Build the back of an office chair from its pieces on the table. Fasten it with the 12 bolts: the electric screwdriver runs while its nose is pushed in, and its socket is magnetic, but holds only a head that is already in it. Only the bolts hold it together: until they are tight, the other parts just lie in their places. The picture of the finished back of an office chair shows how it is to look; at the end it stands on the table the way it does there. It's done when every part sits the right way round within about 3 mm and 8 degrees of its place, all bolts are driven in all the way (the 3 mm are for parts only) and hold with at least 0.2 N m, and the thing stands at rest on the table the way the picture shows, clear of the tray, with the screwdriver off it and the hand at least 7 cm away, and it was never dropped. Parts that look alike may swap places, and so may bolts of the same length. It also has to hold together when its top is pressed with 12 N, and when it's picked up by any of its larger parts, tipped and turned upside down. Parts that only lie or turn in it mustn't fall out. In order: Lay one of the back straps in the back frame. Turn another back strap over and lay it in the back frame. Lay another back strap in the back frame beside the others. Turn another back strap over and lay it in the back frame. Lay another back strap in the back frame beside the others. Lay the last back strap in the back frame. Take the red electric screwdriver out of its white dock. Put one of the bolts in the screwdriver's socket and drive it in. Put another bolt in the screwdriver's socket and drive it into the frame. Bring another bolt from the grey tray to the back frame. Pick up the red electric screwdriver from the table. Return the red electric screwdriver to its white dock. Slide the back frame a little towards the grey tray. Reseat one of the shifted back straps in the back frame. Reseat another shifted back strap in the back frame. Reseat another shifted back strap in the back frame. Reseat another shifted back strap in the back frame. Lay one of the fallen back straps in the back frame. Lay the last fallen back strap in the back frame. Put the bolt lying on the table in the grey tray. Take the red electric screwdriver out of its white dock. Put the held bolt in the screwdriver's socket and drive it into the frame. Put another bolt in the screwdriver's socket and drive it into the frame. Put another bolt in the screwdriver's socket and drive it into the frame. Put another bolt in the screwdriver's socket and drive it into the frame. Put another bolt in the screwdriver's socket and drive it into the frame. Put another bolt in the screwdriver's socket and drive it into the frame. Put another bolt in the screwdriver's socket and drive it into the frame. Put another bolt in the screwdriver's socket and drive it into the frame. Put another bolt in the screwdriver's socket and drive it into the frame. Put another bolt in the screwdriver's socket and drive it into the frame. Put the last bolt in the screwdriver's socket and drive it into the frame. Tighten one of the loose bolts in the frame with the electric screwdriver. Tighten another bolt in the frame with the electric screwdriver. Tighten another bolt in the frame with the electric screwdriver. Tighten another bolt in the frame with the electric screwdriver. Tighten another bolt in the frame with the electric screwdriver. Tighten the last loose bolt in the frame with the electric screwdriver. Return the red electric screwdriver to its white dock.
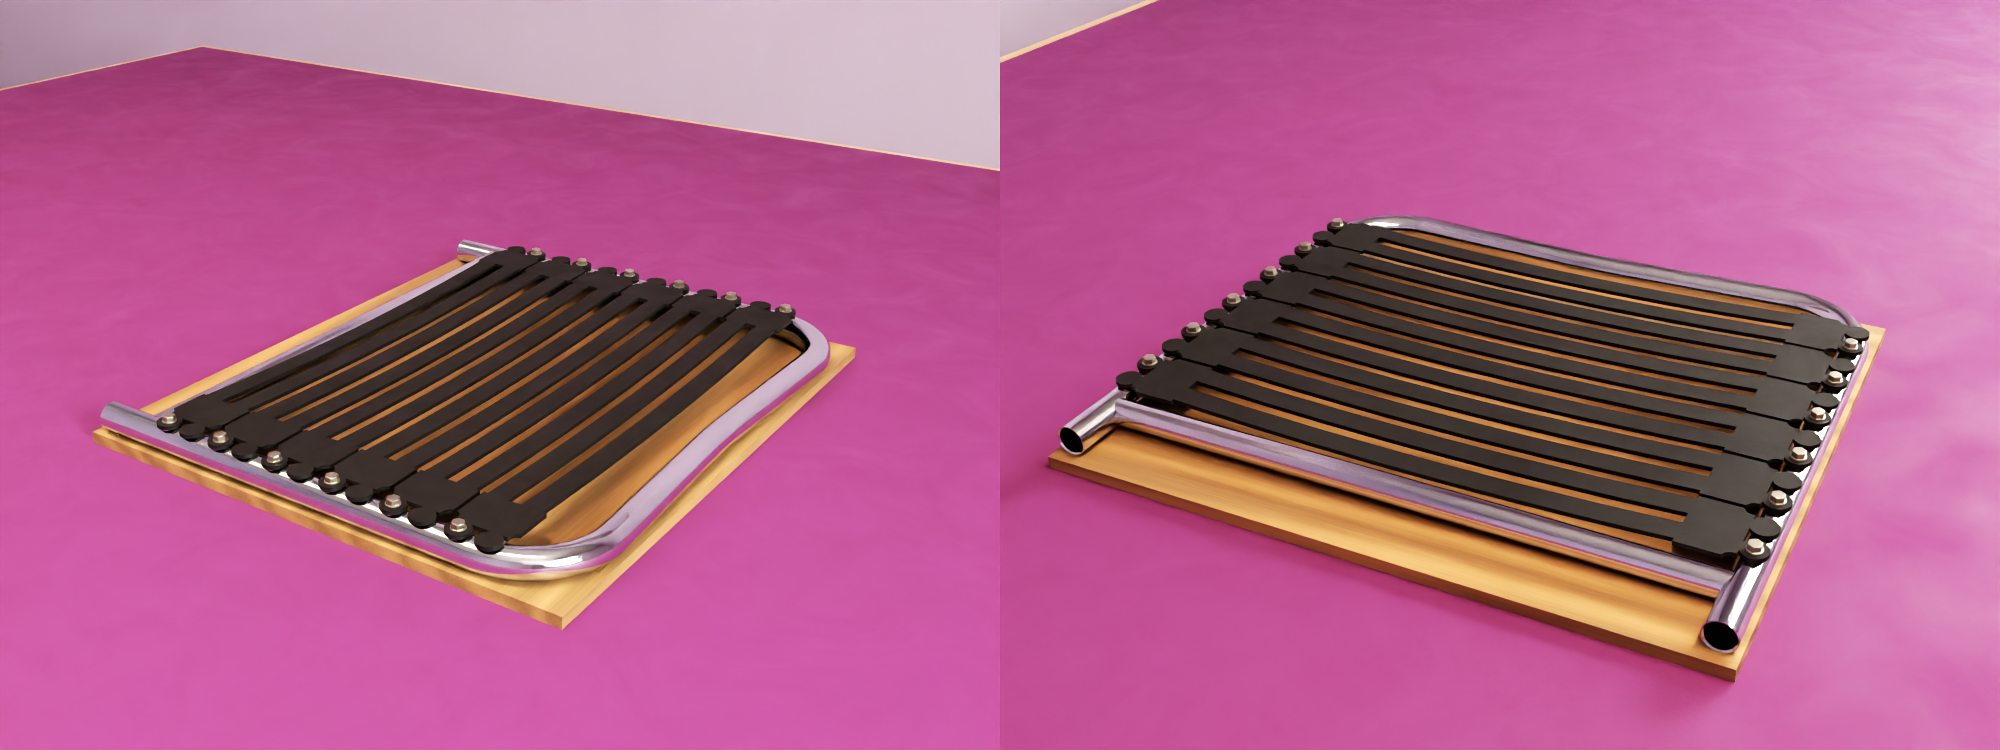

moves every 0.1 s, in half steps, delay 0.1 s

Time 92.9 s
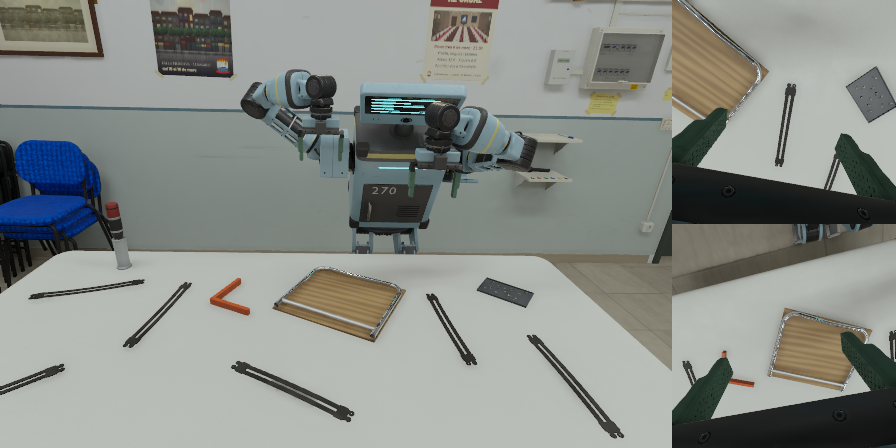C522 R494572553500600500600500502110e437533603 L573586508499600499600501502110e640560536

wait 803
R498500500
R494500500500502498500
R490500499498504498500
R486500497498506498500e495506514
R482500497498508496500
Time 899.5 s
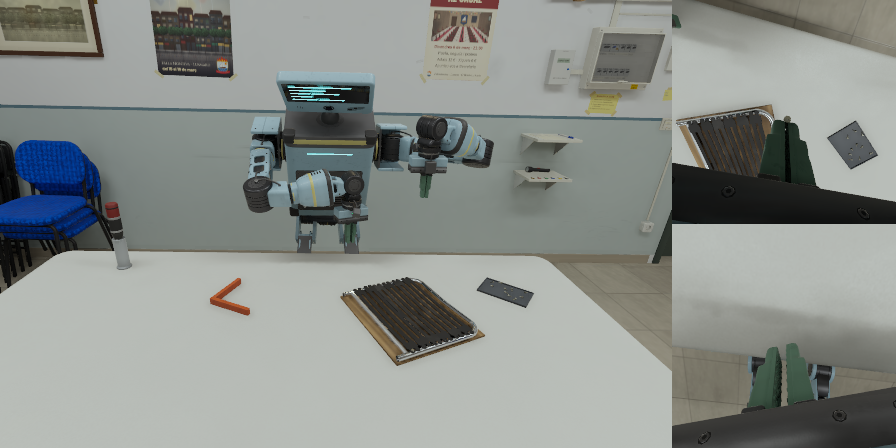C522 R518647561500600501408500462007e444602555 L576599546499600499600501503002e632572592

B492484501
B493487501
B495489500
B496491500
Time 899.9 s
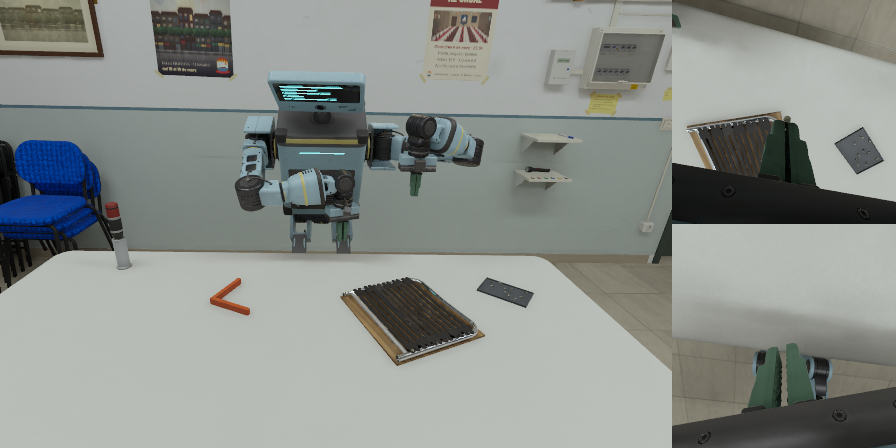C522 R512647564500600501408500461007e437602558 L569599549499600499600501503002e625572595

B497493500
hold
B499499500
hold
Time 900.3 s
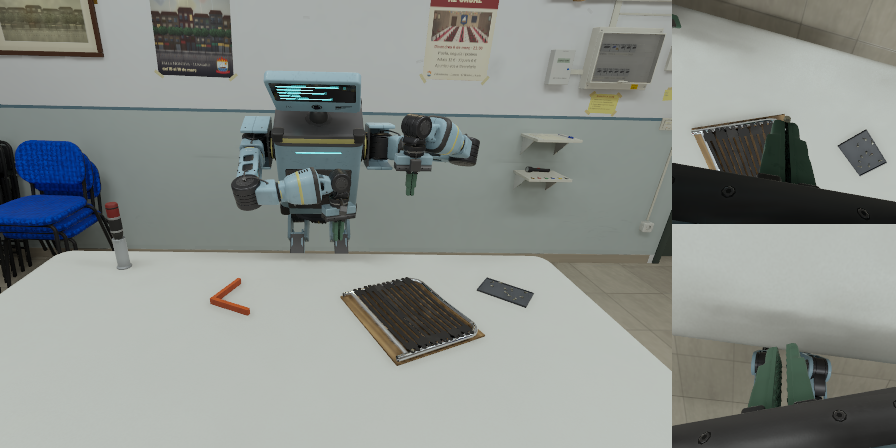C522 R509647565500600501408500462007e434602559 L566599550499600499600501503002e622572597

hold
hold
hold
hold
hold
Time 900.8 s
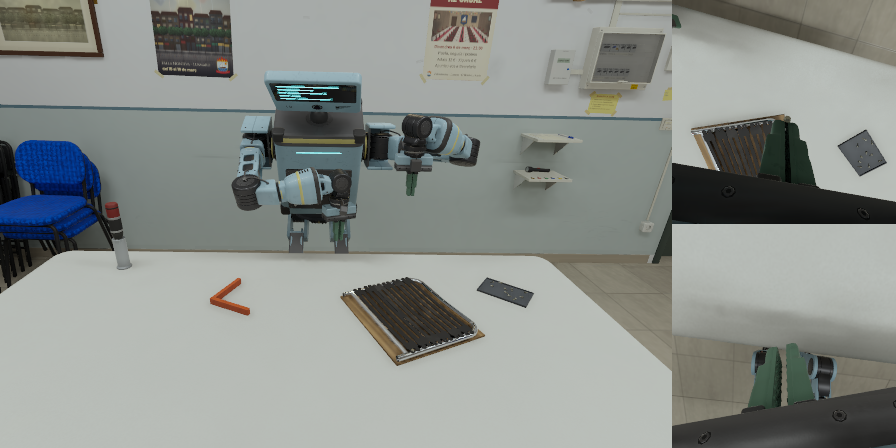C522 R509647565499600501408500462007e434602559 L567599550499600499600501503002e622572597

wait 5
R498500500500500500540
R486498499500502500540
R472494498500504500540
R452486496500508500537e451472492
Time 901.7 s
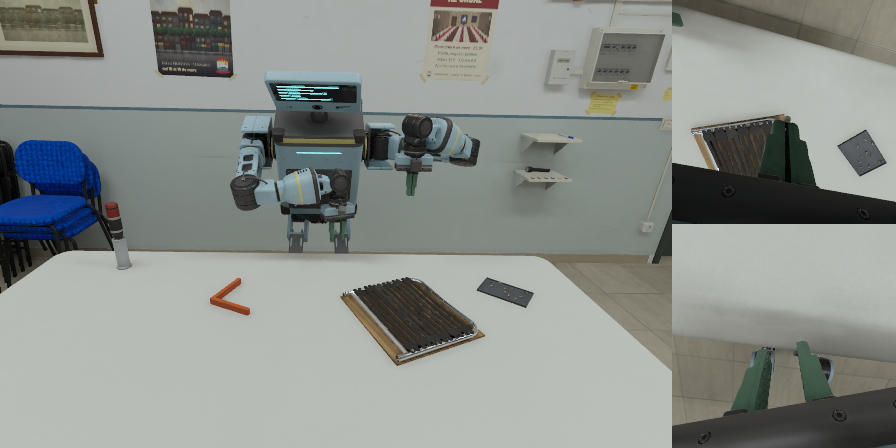C522 R507647565500600501407500462034e432602559 L567599550499600499600501503002e622572597

R433480495500510500500
R417476493500512500500e418476499
R407476489500514500500
R405476488500516500500
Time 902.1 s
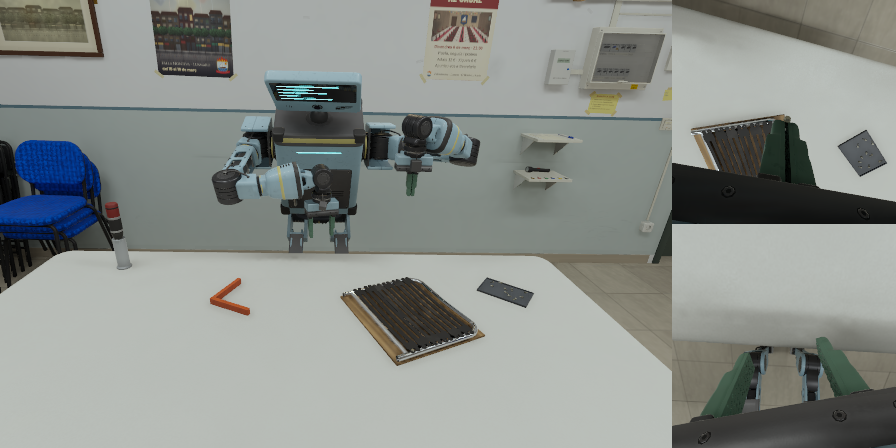C522 R491642564500600500405500470064e418597558 L566599550499600499600501503002e622572597

R403476488502516502500
R401476490502516502500
R401476488500516502500
R403476486500514500500
